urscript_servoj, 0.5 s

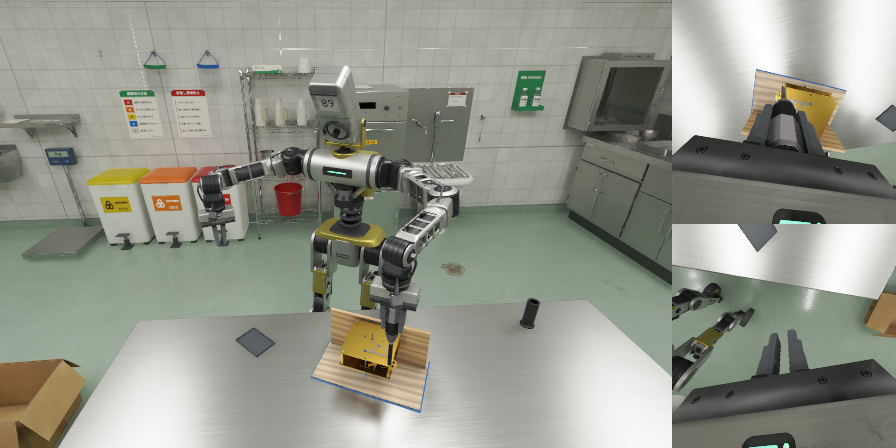R joints 65 58 -55 105 81 -106 -9, 431 -300 1051, 0 0 -100, 77 -64 0, 12. L joints 95 42 -101 56 97 -85 17, 571 358 1033, 2 1 -100, 6 -100 -1, 33. Torso joints 490. Base. Camera 1246 515 1650, -81 -37 -44, -42 91 0
servoj([1.1383, 1.0171, -0.9592, 1.8260, 1.4070, -1.8543, -0.1560]) # right
rq_move(226) # right
servoj([1.6549, 0.7322, -1.7573, 0.9857, 1.6843, -1.4775, 0.3027]) # left
rq_move(180) # left
set_torso([0.490])
set_base([0.000, 0.000, 0.0000])

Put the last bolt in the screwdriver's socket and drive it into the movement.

servoj([1.1412, 1.0117, -0.9606, 1.8202, 1.4057, -1.8573, -0.1566]) # right
servoj([1.6367, 0.7296, -1.7579, 0.9774, 1.6824, -1.4583, 0.2964]) # left
rq_move(202) # left
set_base([0.000, 0.000, 0.0001])
